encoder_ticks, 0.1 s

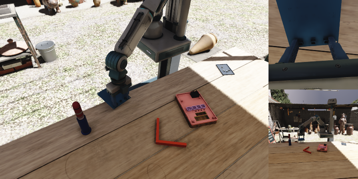R joints -59 58 -31 70 31 60 102, 535 430 95, 0 0 -100, -98 -22 0, 64. Torso joints 507. Base. Camera 743 943 688, -35 -63 -69, -87 50 -2
1380,2713,1692,2848,2405,2726,3203,64,507,0,0,2048

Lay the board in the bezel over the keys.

1345,2661,1724,2899,2358,2713,3072,54,507,0,0,2048
